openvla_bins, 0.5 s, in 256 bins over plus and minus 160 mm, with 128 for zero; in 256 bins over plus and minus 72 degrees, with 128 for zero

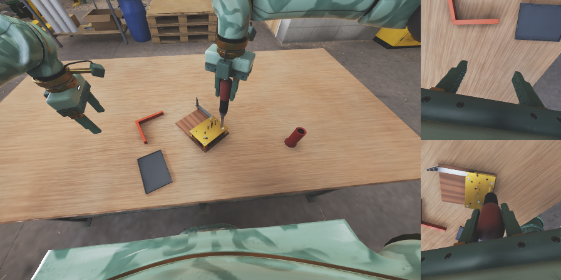R 46 -140 426, -1 54 84, 91 36 -22, 35. L -350 -66 434, 0 54 84, 29 80 -52, 80. Base. Camera 513, 0 -54 -84

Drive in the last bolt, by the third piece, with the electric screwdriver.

129 131 130 128 128 128 59 128 128 128 128 128 128 185 128 128 128
